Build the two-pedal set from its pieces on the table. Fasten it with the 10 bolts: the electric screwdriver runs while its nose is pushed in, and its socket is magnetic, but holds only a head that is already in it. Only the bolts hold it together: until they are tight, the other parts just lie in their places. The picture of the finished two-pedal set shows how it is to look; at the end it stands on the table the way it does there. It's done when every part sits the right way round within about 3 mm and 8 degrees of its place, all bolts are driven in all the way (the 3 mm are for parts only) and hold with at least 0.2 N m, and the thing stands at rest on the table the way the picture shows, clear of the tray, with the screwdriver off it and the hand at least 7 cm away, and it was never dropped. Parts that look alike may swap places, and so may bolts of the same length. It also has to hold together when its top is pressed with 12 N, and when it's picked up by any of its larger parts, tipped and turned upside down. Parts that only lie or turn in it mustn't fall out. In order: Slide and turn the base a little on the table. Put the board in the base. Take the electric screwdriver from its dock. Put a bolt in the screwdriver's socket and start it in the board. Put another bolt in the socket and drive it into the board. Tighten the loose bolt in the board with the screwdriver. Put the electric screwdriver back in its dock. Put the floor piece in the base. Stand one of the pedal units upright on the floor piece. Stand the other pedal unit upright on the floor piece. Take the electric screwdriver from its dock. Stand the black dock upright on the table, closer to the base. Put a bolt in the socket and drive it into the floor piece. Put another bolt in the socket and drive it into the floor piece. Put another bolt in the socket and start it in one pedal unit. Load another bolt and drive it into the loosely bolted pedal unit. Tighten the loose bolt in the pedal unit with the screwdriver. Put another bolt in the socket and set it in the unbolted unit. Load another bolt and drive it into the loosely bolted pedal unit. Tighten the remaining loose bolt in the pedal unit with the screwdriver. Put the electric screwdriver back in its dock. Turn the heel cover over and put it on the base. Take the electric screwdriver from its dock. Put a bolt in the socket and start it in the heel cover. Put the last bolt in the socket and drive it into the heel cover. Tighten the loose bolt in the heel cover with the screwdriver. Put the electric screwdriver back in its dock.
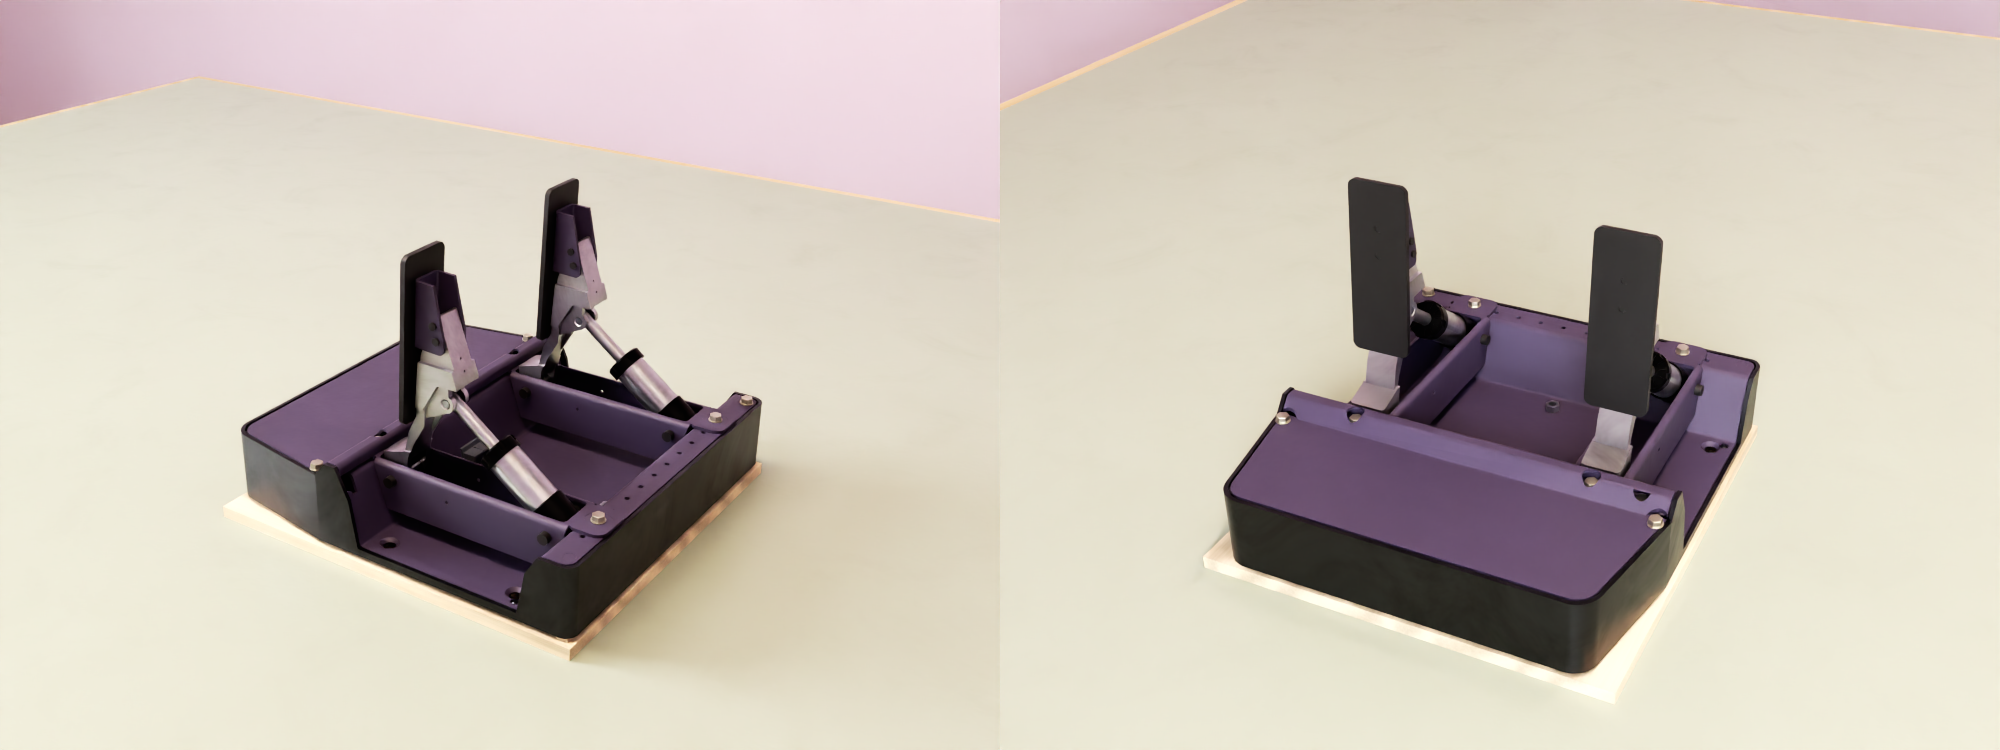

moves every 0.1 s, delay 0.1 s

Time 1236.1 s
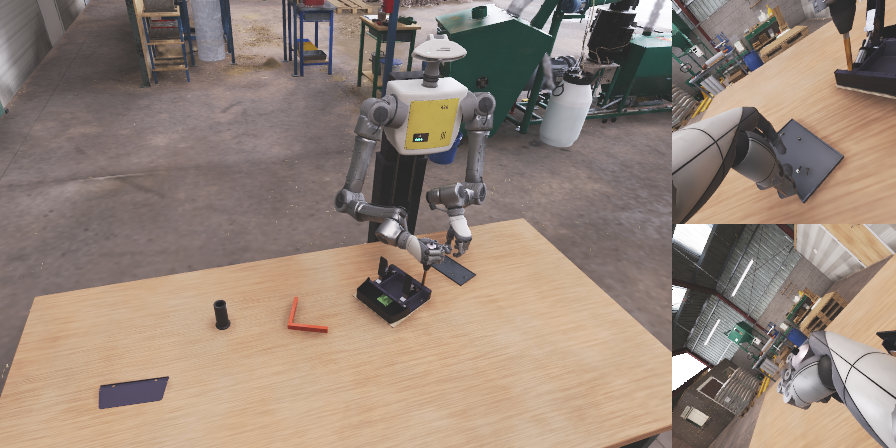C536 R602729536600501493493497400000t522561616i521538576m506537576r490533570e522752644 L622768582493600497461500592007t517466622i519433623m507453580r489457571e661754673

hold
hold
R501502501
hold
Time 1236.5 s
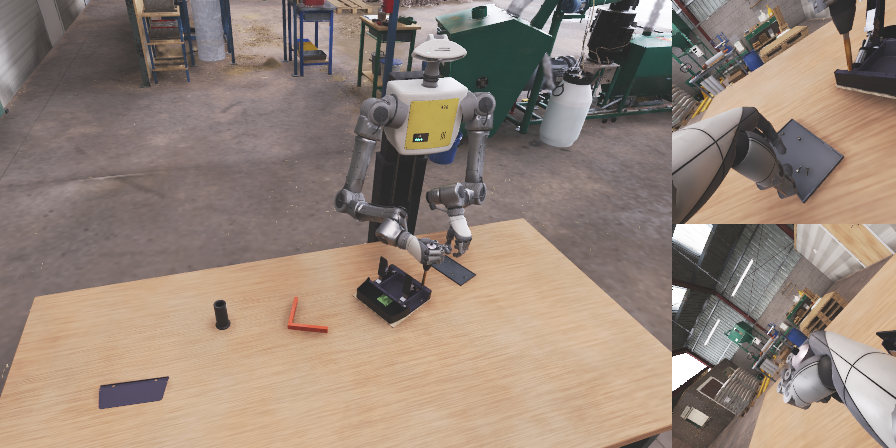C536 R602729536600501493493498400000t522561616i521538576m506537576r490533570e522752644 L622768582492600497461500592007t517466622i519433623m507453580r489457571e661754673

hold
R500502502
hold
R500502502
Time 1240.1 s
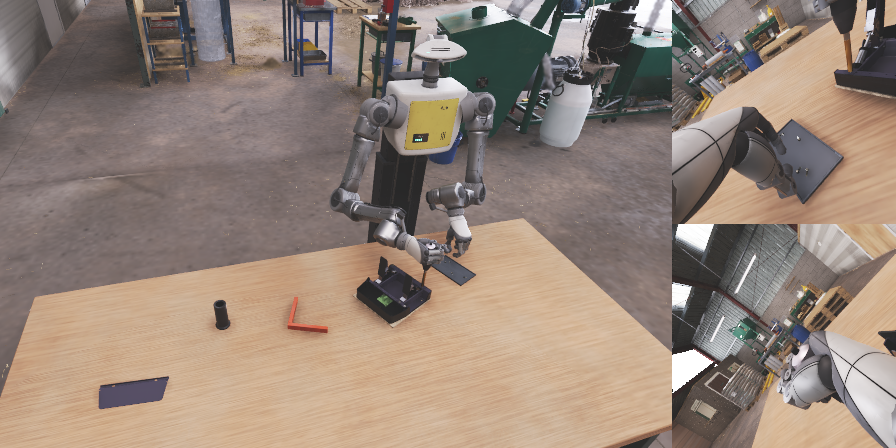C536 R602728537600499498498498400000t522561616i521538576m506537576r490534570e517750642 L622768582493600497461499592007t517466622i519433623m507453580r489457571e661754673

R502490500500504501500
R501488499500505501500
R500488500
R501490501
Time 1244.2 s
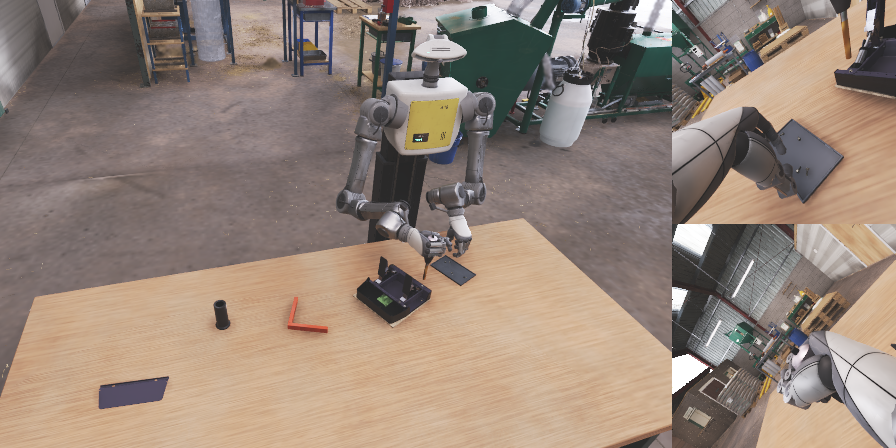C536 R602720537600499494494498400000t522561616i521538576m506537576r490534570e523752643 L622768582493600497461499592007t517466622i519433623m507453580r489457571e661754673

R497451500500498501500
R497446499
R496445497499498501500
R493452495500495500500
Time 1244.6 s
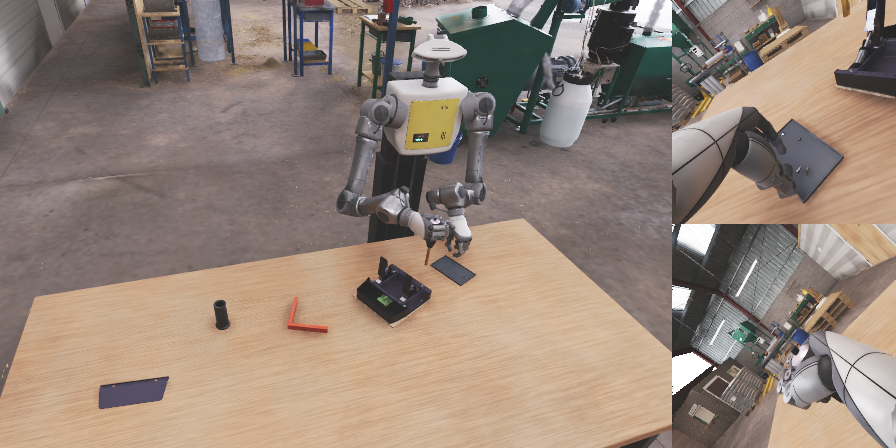C536 R601701536600500496496497400000t522561616i521538576m505537576r490534570e523748635 L622768582493600497461499592007t517466622i519433623m507453580r489457571e661754673

R488461492500493500500m500509488
R480474487500489501500e469468472
R473485483499486501500
R470495481500484501500
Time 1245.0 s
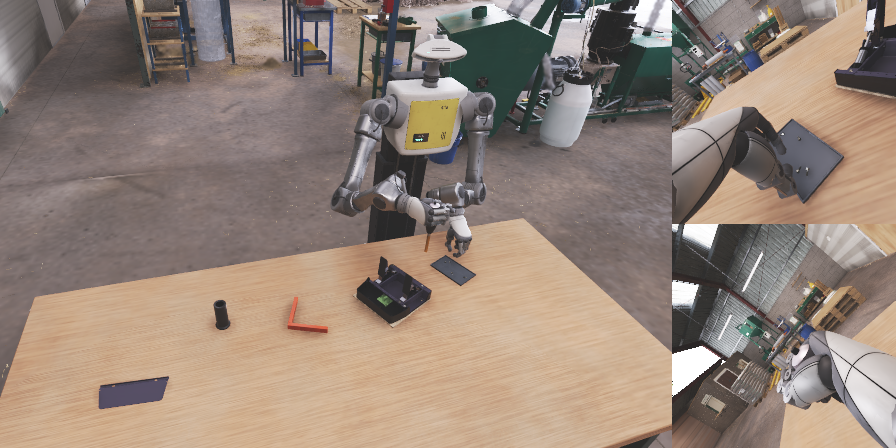C536 R596685533600499506506498400000t522561616i521538576m506537576r490534570e515737623 L622768582492600497461500592007t517466622i519433623m507453580r489457571e661754673

R469503481500484501500
R473512484499487501500i501508484m501509487
R479522488499490501500
R487534493499493501500
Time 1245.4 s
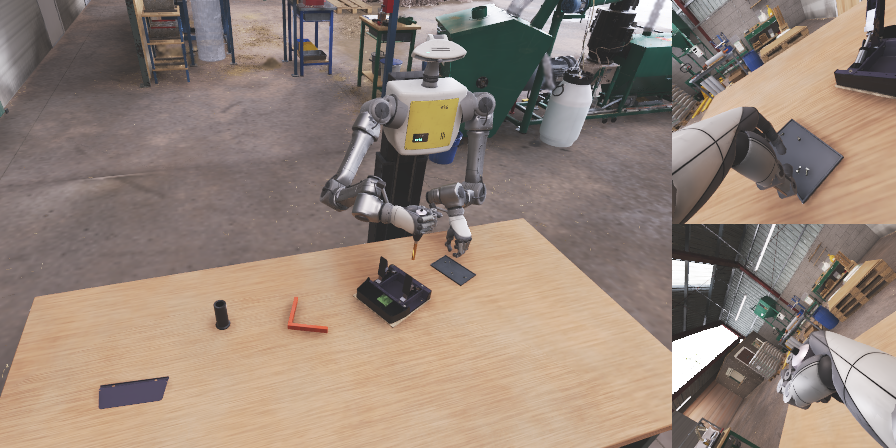C536 R583686526596499527527497404000t522561616i521538576m506537576r490534570e507726615 L622768582493600497461500592007t517466622i519433623m507453580r489457571e661754674

R493545497500495501500
R496551498500497501500
R497550498
R498543499499499501500
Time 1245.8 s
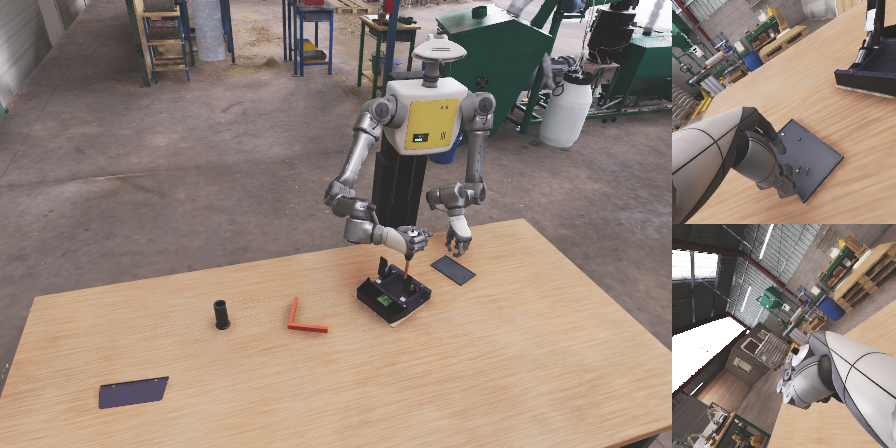C536 R578704523594498534534497406000t522561616i521538576m506537576r490534570e510728615 L622768582493600497461500592007t517466622i519433623m507453580r489457571e662754674

R500535501r499511489
R500524502m500509488
R501514502
R501505502
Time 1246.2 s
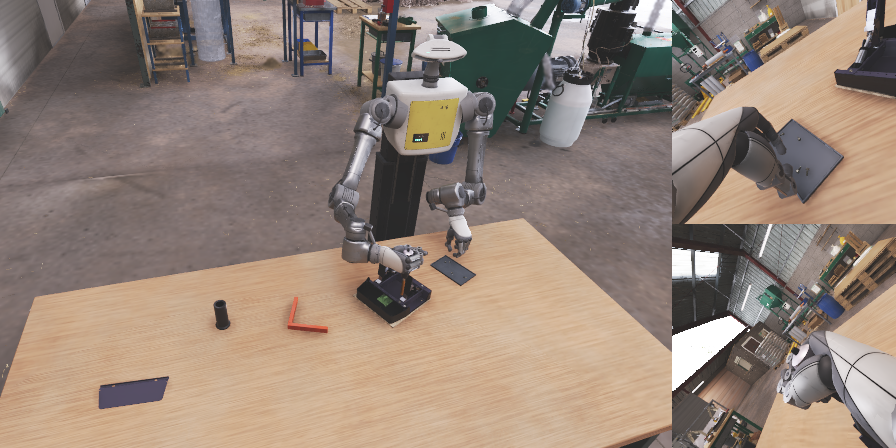C536 R578721523594498535535497406000t522561616i521538576m506537576r490533569e515732617 L622768582493600497461499592007t517466622i519433623m507453580r489457571e661754674

R501500501
hold
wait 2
Rr499511490
hold
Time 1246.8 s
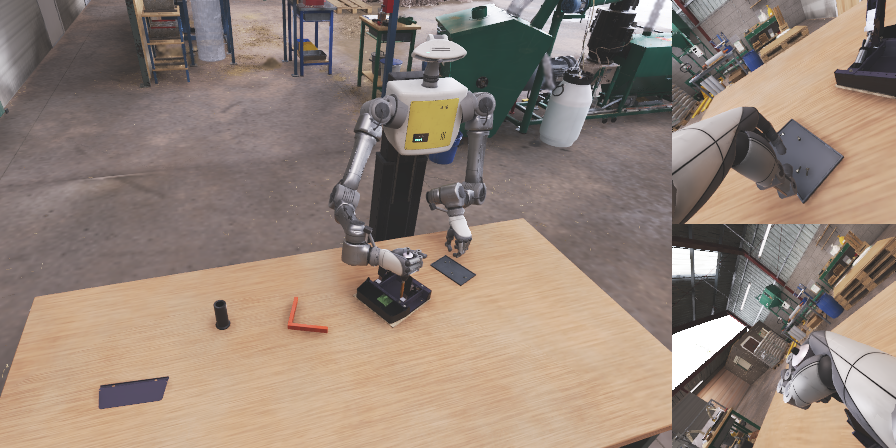C536 R578722523594499535535497406000t522561616i521538576m506537576r490533569e515732616 L622768582493600497461499592007t517466622i519433623m507453580r489457571e661754674

hold
hold
hold
hold
Rm499509488
hold
hold
hold
hold
Rm500509488
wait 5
Rm501509488
hold
hold
hold
R500500502
R500504503
R500507503
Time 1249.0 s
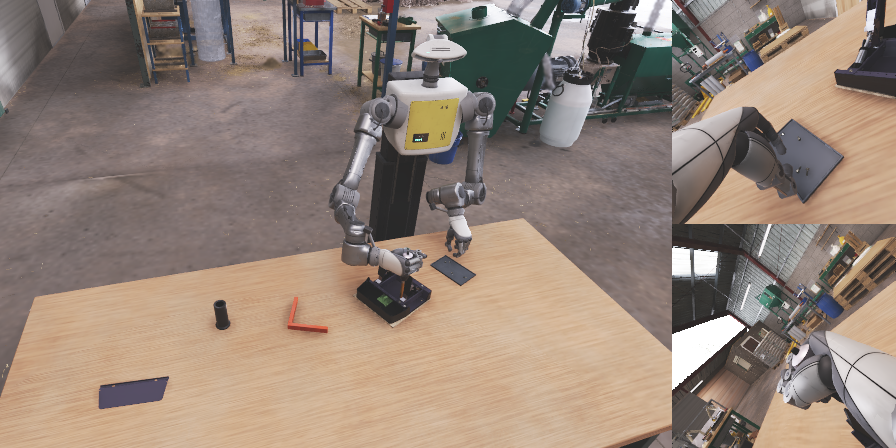C536 R578723523594499535535497406000t522561616i521538576m506537576r490534569e515732617 L622768582493600497461499592007t517466622i519433623m507453580r489457571e661754674

R500507503
R500506502i500508485m500509488
R500504502
R500502502
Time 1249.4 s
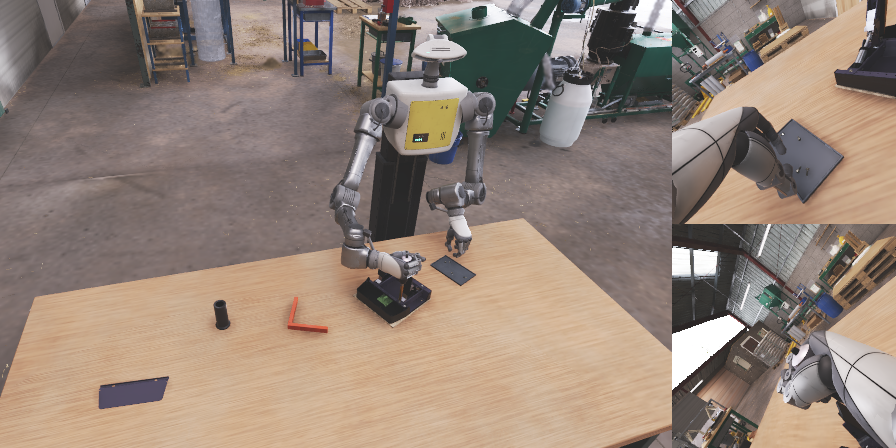C536 R577727523594499535535497406000t522561616i521538576m506537576r490534569e515733617 L622768582493600497461499592007t517466622i519433623m507453580r489457571e661754674

hold
R501498502
Rr500511490
hold
hold
hold
Rr499511490
hold
Ri501508485
hold
hold
Rm499509488
hold
hold
hold
hold
Rm500509487
hold
hold
hold
hold
hold
Rm501509488
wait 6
Rm500509487
Rr499511489
hold
hold
hold
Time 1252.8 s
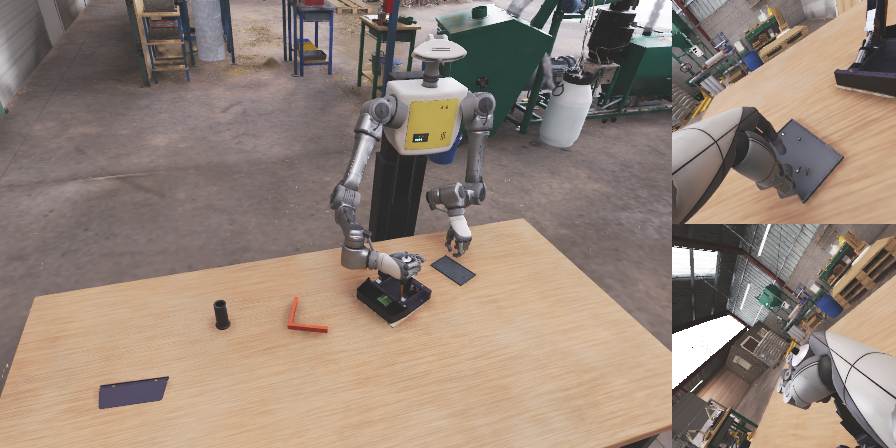C536 R577727523594499535535497406000t522561616i521538576m506537576r490533569e516733617 L622768582493600497461499592007t517466622i519433623m507453580r489457571e661754674

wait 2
R501499501
R501500501
R501500502
R501500502r498511490
R501500502m499509488
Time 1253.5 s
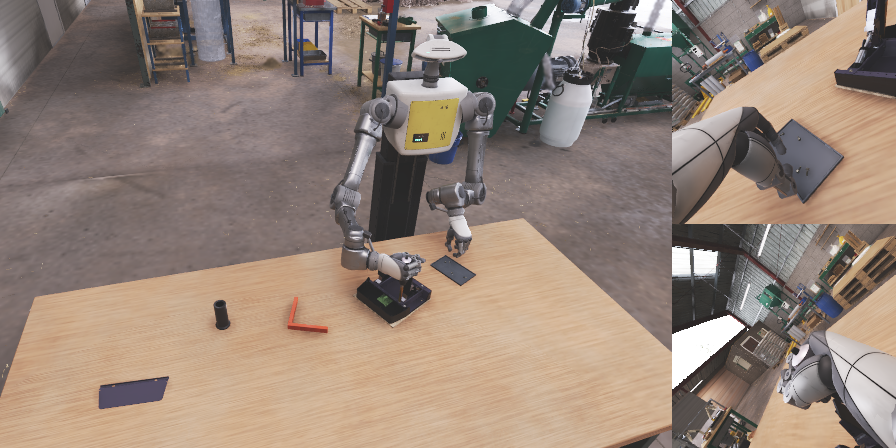C536 R577728523594499535535497406000t522561616i521538576m506537576r490533569e516733617 L622768582493600497461499592007t517466622i519433623m507453580r489457571e661754674

hold
Rr499511490
hold
hold
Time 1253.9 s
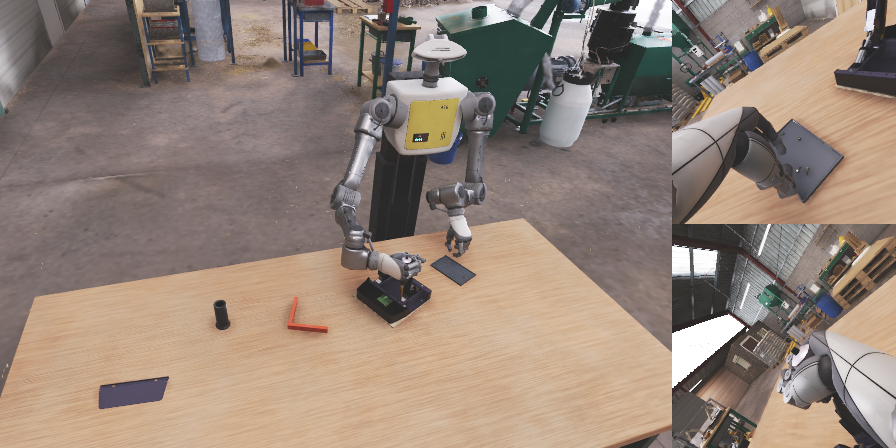C536 R577728523594499535535497406000t522561616i521538576m505537576r490534569e516733617 L622768582493600497461500592007t517466622i519433623m507453580r489457571e661754674

Rm500509488
hold
hold
R500499501500499500500
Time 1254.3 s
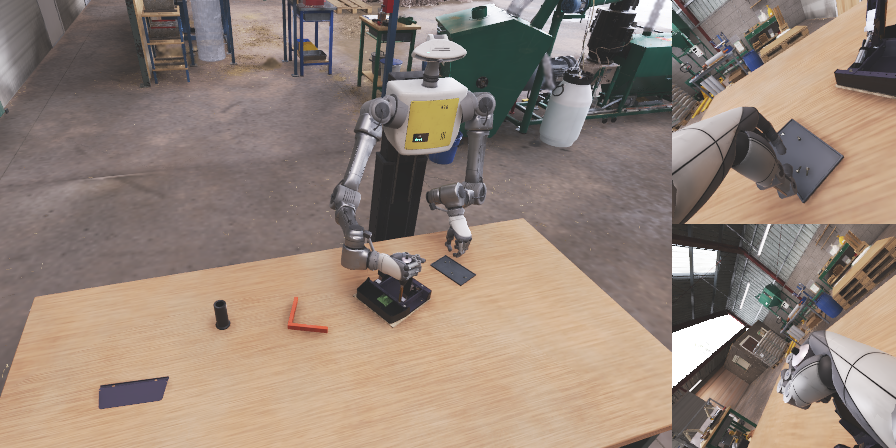C536 R577728523594499535535497406000t522561616i521538576m506537576r490534570e516733617 L622768582493600497461500592007t517466622i519433623m507453580r489457571e661754673

hold
Rr500511490
Rm501509488
hold
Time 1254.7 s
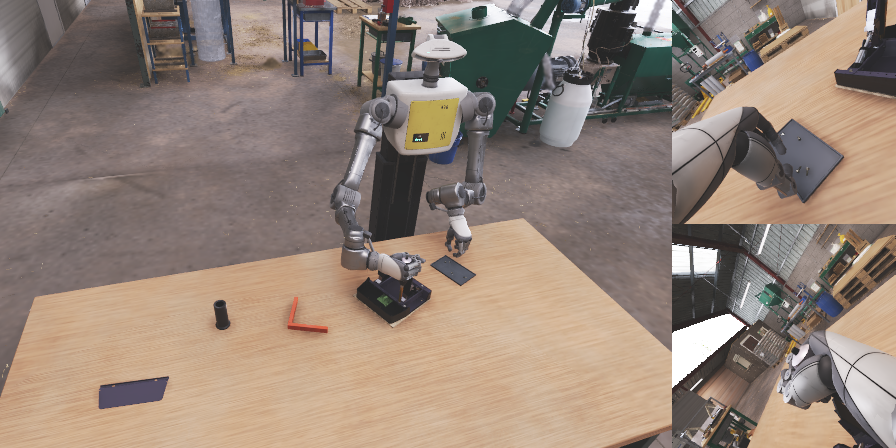C536 R577728523593499536536497407000t522561616i521538576m506537576r490534570e516732617 L622768582493600497461500592007t517466622i519433623m507453580r489457571e661754673

hold
hold
hold
hold
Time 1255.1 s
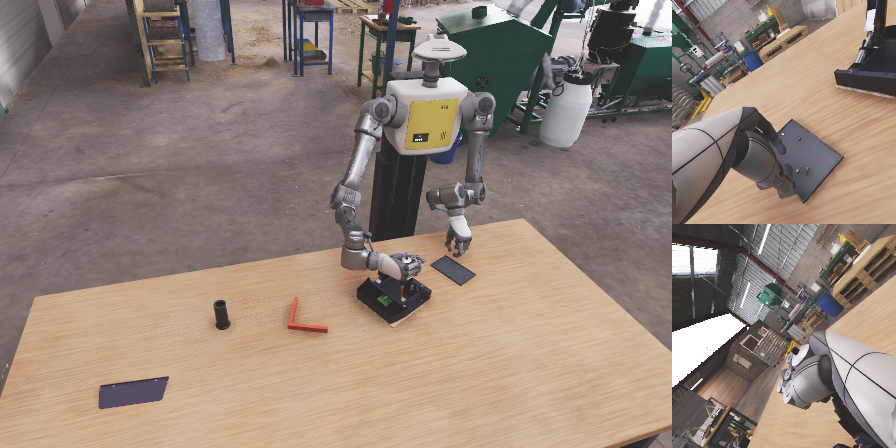C536 R577728523593499536536497407000t522561616i521538576m506537576r491534570e516732617 L622768582493600497461500592007t517466622i519433623m507453580r489457571e661754673

Rm500509487r499511489
hold
hold
hold
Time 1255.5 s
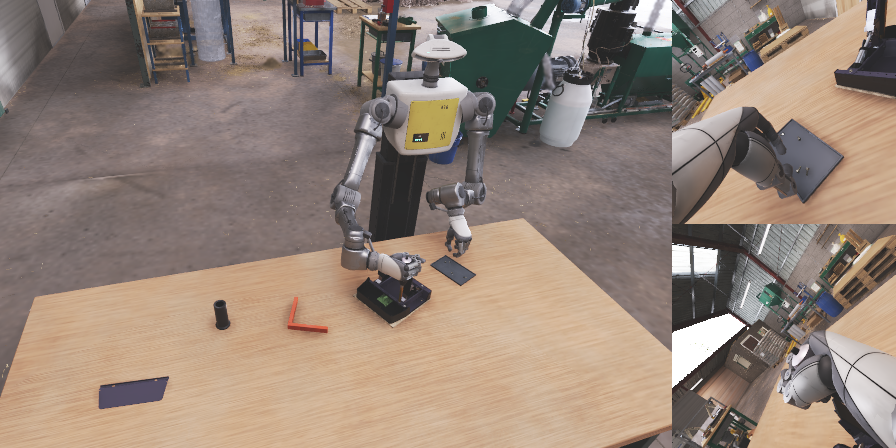C536 R577728523593499536536497407000t522561616i521538576m506537576r490534569e516732617 L622768582492600497461500592007t517466622i519433623m507453580r489457571e661754673

hold
hold
hold
Rm499509487
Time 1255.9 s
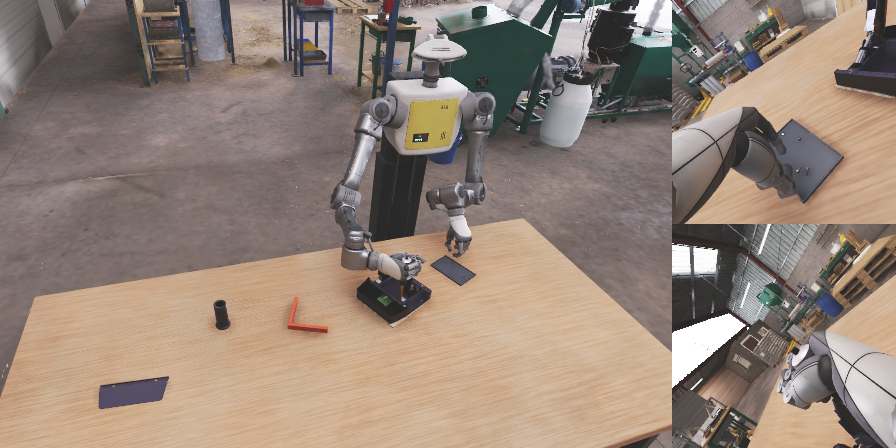C536 R577728523593499536536497407000t522561616i521538576m506537576r490534569e516732617 L622768582493600497461500592007t517466622i519433623m507453580r489457571e661754673

hold
hold
R501497501
R501496501
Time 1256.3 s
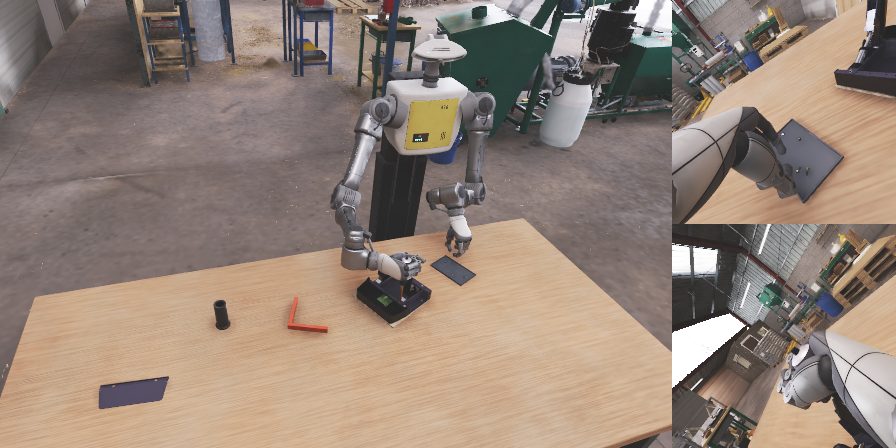C536 R577728523593499536536497407000t522561616i521538576m506537576r490534569e516732617 L622768582493600497461500592007t517466622i519433623m507453580r489457571e661754673

hold
R501497501
R501499502m500509488
R501500502
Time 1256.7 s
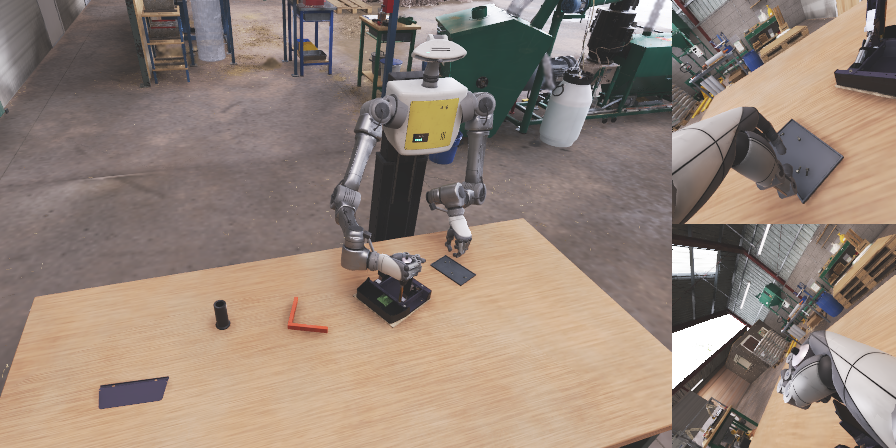C536 R577728523593499536536497407000t522561616i521538576m506537576r490534569e516732617 L622768582493600497461499592007t517466622i519433623m507453580r489457571e661754673

Rr498511490
hold
hold
hold
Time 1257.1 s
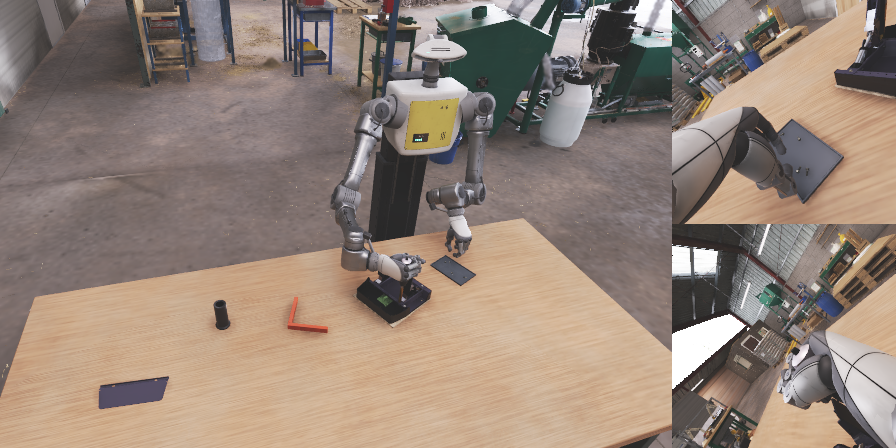C536 R577728523593499536536497407000t522561616i521538576m506537576r490534569e516733617 L622768582493600497461499592007t517466622i519433623m507453580r489457571e661754674

Rm501509488r499511490
hold
Ri501508484
R501498502r500511490
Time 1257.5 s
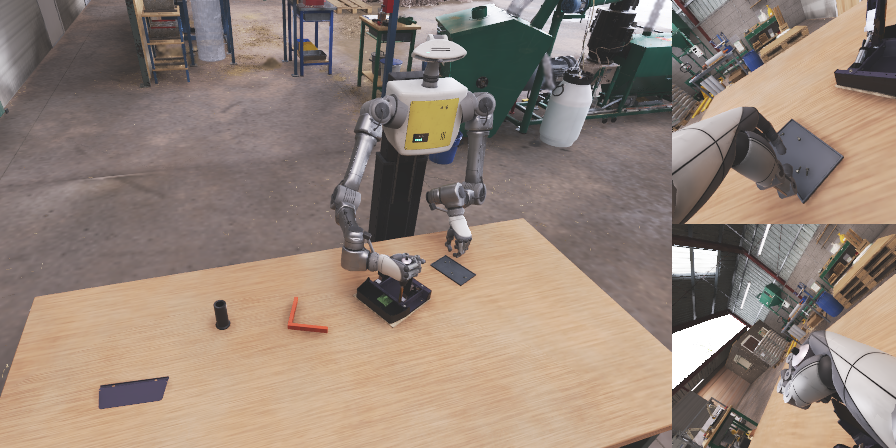C536 R577728523593499536536497407000t522561616i521538576m506537576r490534569e516733617 L622768582493600497461499592007t517466622i519433623m507453580r489457571e661754674

R501500502
R501502503
R501503503
R501504502
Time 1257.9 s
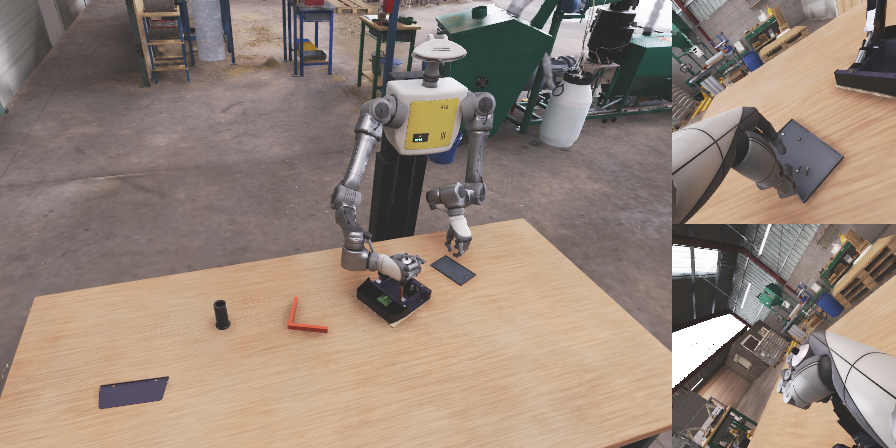C536 R577729523593499536536497407000t522561616i521538576m506537576r490534569e516733617 L622768582493600497461500592007t517466622i519433623m507453580r489457571e661754674

hold
R501503501
Rm500509488
hold
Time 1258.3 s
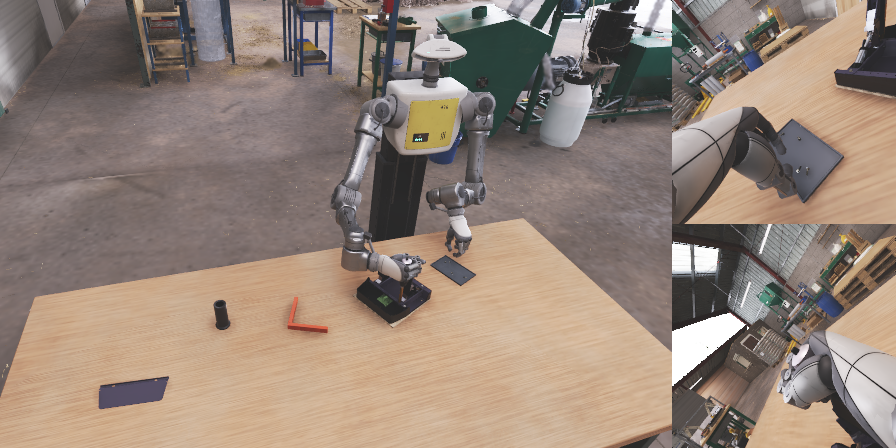C536 R578729523593500536536497407000t522561616i521538576m506537576r491534569e516732617 L622768582493600497461500592007t517466622i519433623m507453580r489457571e661754673

hold
hold
Rm499509488
Rr499511489
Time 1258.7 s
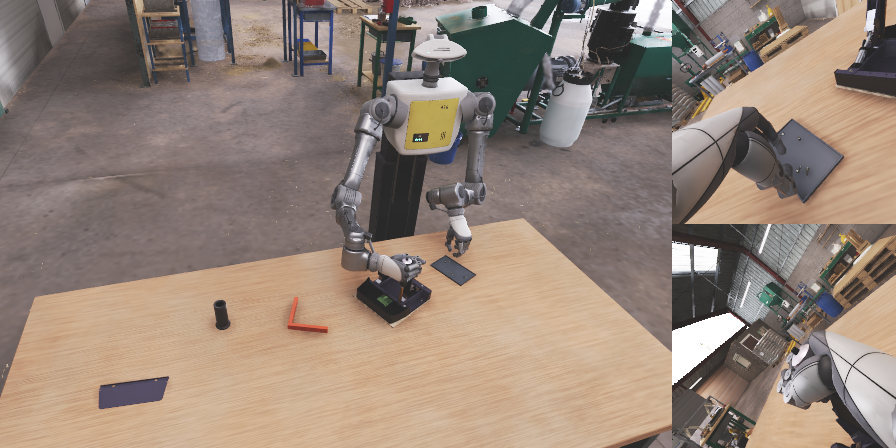C536 R578729523593500536536497407000t522561616i521538576m506537576r491534569e516733617 L622768582493600497461500592007t517466622i519433623m507453580r489457571e661754673

hold
hold
R500502502
hold
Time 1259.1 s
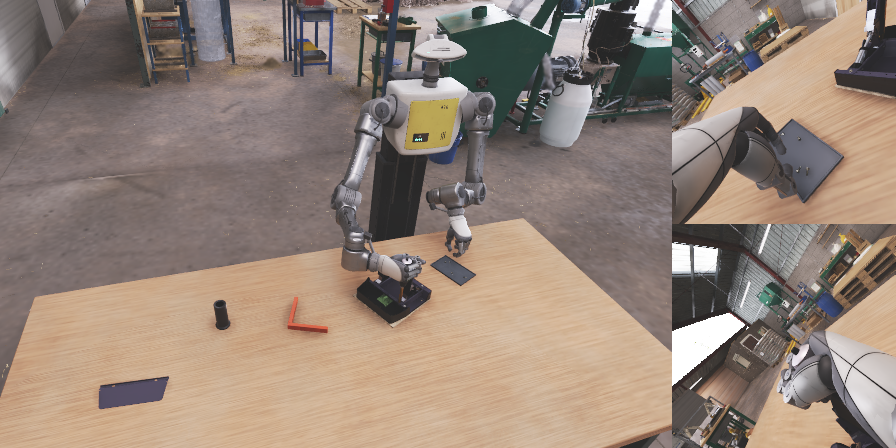C536 R578729523593500536536497407000t522561616i521538576m506537576r490534569e516733617 L622768582492600497461500592007t517466622i519433623m507453580r489457571e661754673

R500503501
Rr498511490
hold
Rm500509488
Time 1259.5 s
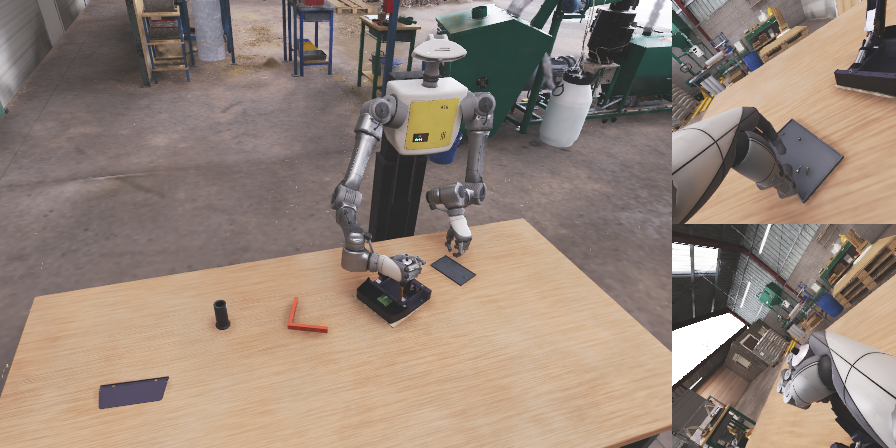C536 R578730523593500536536497407000t522561616i521538576m506537576r490534569e517733617 L622768582492600497461500592007t517466622i519433623m507453580r489457571e661754673

Ri500508485
hold
R500502502r499511490
hold
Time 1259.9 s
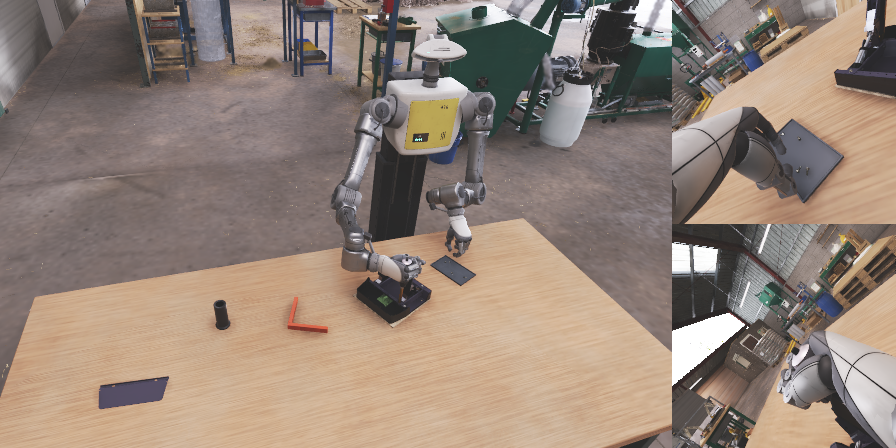C536 R578730523593500536536497407000t522561616i521538576m506537576r490534569e517733617 L622768582493600497461500592007t517466622i519433623m507453580r489457571e661754673

hold
R500502501
hold
hold
